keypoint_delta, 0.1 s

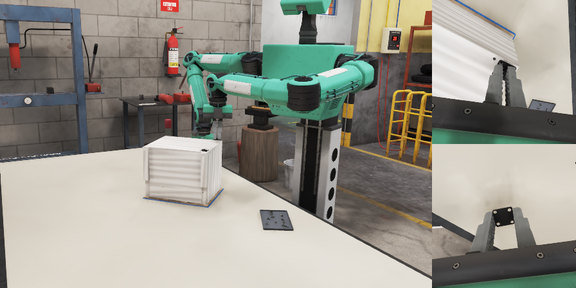R -51 523 1837, 1 100 0, -97 1 25, 26. L 10 336 1505, 0 100 1, 100 0 3, 5. Base. Camera 559, 0 24 97, 100 -2 0

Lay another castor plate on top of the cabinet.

R500500500493500502506500498 L500503499495499501505499501 B500500500
